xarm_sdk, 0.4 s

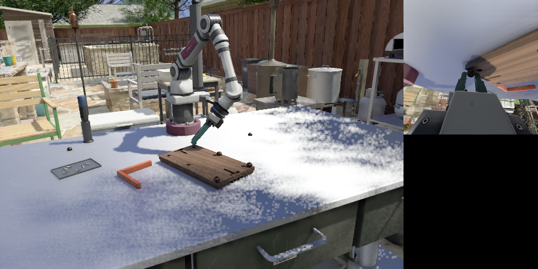R 287 -58 49, -29 -58 -76, 89 -45 0, 19. Camera 1343 -471 444, -88 37 -31, 40 92 -3
arm.set_servo_cartesian([287.0, -57.9, 49.5, 179.6, 40.1, 62.9])
arm.set_gripper_position(203)

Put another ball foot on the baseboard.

arm.set_servo_cartesian([287.4, -57.8, 42.6, 179.5, 40.0, 62.8])
arm.set_gripper_position(169)
